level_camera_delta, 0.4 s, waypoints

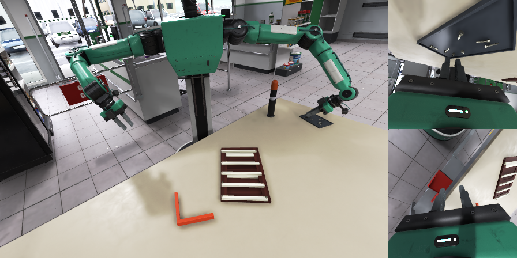R -372 453 772, 41 91 0, 91 -41 1, 33. L 619 611 979, -62 71 35, -48 1 -88, 12. Base. Camera 643, -6 55 83, 99 11 0

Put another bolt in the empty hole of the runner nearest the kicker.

R500500500500500500500 L499515499500500500500 B500500500
